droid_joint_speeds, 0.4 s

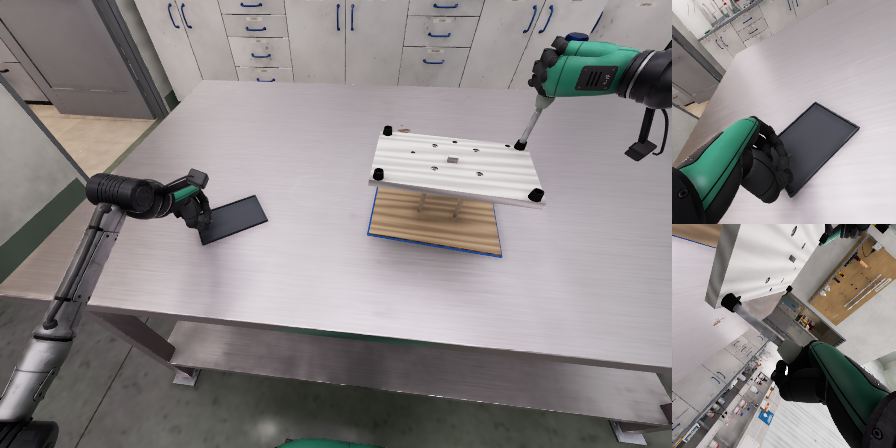R joints 55 32 -7 73 87 -57 -142, 742 -290 286, 99 7 -9, -8 98 -15, 0, tips 35 64 103, 20 39 66, 5 37 66, -9 33 62, -22 33 58. L joints 16 31 4 105 27 -74 26, 542 345 20, 4 -18 -98, -95 -31 2, 0, tips 18 -40 105, 19 -53 107, 7 -45 63, -10 -43 56, -22 -42 51. Torso joints 206. Base. Head 7 39. Camera 157 10 492, 65 9 -75, 11 -99 -2

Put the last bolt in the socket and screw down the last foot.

[0.00, 0.00, 0.00, 0.00, 0.00, 0.00, 0.00, 1.00, 0.000, 0.000, 0.000, 0.000, 0.000, 0.000, 0.000, 0.000, 0.000, 0.000, 0.000, 0.000, 0.000, 0.000, 0.000, 0.04, -0.22, -0.09, 0.08, -0.68, -0.22, 0.70, 1.00, 0.000, 0.000, 0.000, 0.000, 0.002, -0.003, 0.000, 0.000, 0.000, 0.000, 0.000, 0.000, 0.000, 0.000, 0.000, 0.000, 0.000, 0.000, 0.000, 0.00, 0.00]
